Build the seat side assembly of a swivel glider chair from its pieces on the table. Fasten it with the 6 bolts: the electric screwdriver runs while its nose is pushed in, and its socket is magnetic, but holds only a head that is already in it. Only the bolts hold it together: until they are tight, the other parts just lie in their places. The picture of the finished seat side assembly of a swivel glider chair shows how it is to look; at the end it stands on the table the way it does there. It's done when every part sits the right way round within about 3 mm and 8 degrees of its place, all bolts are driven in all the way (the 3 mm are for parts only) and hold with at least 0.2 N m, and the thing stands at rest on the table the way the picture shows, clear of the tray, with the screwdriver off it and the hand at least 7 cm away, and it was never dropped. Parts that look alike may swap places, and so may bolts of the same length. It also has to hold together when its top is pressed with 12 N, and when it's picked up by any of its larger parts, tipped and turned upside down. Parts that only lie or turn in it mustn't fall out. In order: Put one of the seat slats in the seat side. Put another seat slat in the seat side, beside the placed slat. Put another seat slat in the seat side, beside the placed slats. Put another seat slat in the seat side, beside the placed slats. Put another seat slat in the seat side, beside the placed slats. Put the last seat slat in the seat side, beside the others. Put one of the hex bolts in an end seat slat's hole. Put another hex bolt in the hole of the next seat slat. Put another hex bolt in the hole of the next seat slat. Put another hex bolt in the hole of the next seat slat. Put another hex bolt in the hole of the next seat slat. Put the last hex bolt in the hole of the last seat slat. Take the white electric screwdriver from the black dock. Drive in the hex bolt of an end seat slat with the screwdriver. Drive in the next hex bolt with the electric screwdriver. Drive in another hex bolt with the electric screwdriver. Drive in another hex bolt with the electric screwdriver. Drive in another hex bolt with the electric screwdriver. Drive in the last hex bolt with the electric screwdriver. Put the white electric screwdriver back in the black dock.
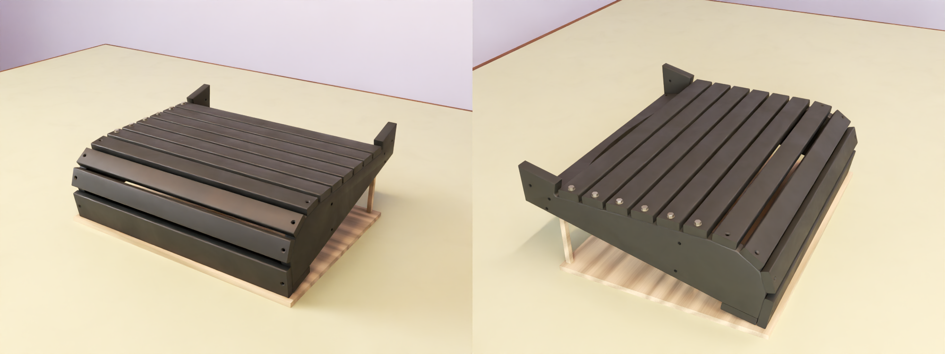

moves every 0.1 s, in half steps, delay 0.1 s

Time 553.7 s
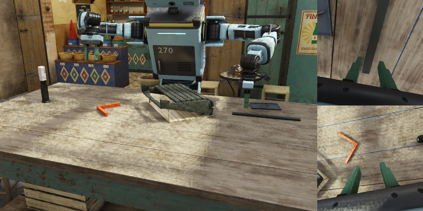C519 R407565635493597475404500527044e382527718 L605614580500600500470500405037e648533639

L500506500
L500502500
hold
hold
hold
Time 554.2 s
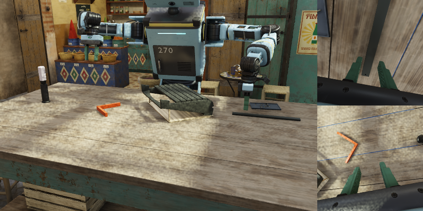C519 R407565635493597475404500527044e382527718 L605617580500600500470500405037e647534639

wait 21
L500504500
L500510500
L498516499
L499522502
L499524502
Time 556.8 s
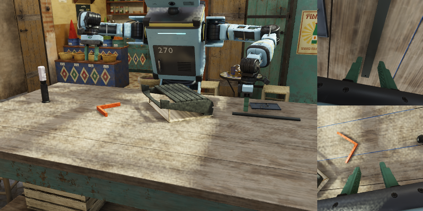C519 R407565635493597475404500527044e382527718 L605618580500600500470500405037e647535639

L500522500e495500493
L500518500
L500508500
L498502499
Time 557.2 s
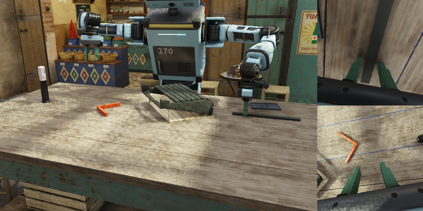C519 R407565635493597475404500527044e382528718 L605624581500600500470500405037e646536637

hold
R500502500
L500500500500500500463
hold
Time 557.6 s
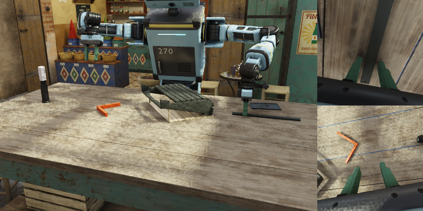C519 R407565635493597475404500527044e382528718 L605624581500600500470500405037e646536637

hold
hold
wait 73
L500496500
L500490500
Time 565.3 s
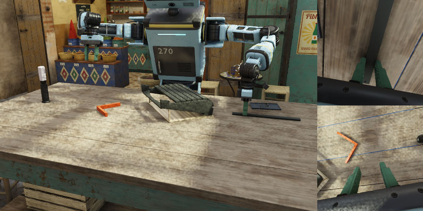C519 R407565635493597475404500527044e382528718 L605624581500600500470500405022e646536637

L498480499500502500500
L496472500500504500500
L491468500501510498500
L488466501501516498500
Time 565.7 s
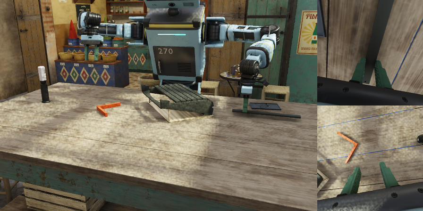C519 R407565635493597475404500527044e382528718 L604619581500600500468500405022e646535638

L483466498501522498500
L479468498501528498500
L474474498501532498500
L472478497501532498500
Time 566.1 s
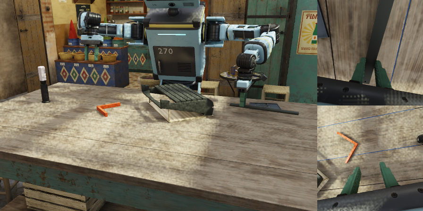C519 R407565635493597475404500527044e382528718 L600612580501600500451501413022e646533637

L471480496501534498500
L470482498501536498500e483486485
L470482498501536498500
L470480498501536498500
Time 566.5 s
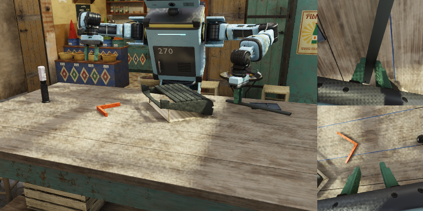C519 R407565635493597475404500527044e382528718 L593608580502600501429502429022e643531634

L471480499501536498500
L471478499501536498500
L470480498503536499500
L470480498503536499500
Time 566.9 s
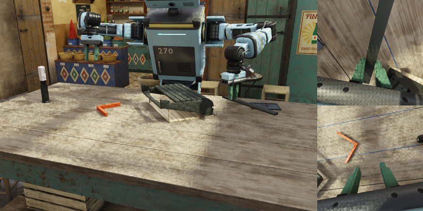C519 R407565635493597475404500527044e382528718 L587603579503600501412503452022e639529631

L470478498501536498500e479486485
L470478498501536498500
L470480498503536499500
L471482496503538499500
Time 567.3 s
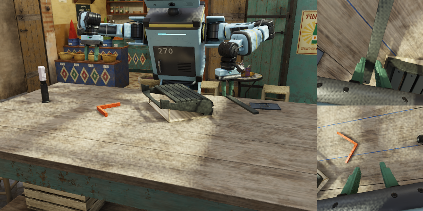C519 R407565635493597475404500527044e382528718 L580599579505600502403505478022e635527628

L471484496501536498500
L471484496501536498500
L471484496503536499500
L472486497503534499500e477488488
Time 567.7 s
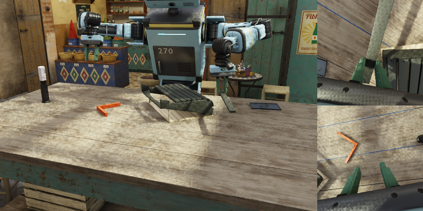C519 R407565635493597475404500527044e382528718 L573595578506600502400506507022e630526625

L471486499503534499500
L470486498503536499500
L471490499503536499500
L470486498502536501500
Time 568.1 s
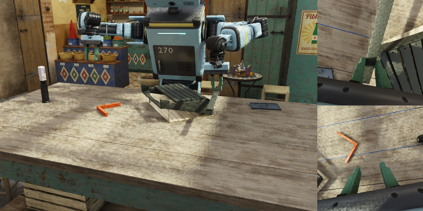C519 R407565635493597475404500527044e382527718 L567592578508600503406506534022e624524622

L471488499503536499500
L471488496503536499500
L469486495503536499500e472490488
L470486498503538499500
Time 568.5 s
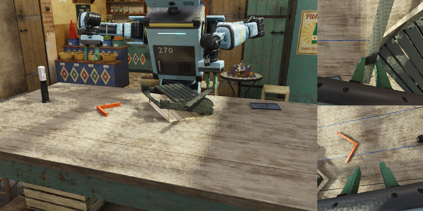C519 R407565635492596475404500527044e382527718 L560589577509600503419505559022e619523619

L471486499504536500500
L470482493504536502500
L472492497504536500500
L471492499503536499500e472492493
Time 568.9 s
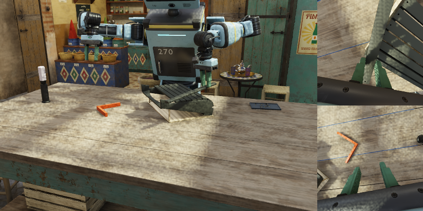C519 R407565635493596475404500527044e382529718 L554587577510599504439503579022e613522617

L470492501503536499500
L470494498504536502500
L470500498504536500500
L471496496504534500500
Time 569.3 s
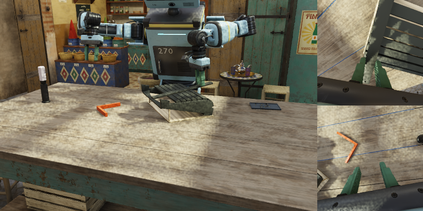C519 R407565635493597475404499527044e382528718 L547585576511599505463500593022e607521615

L471498499504536500500
L471498499504536502500
L470500498504536502500e469498495
Re500500500 L470500498504536500500
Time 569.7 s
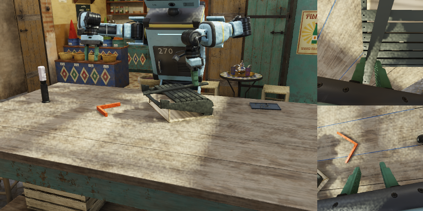C519 R407565635493597475404500527044e382528718 L541585576512599505491496599022e600522614

L471500496504536500500e467500494
L472506497505536498500
L469492495504536502500
L470502498506536501500
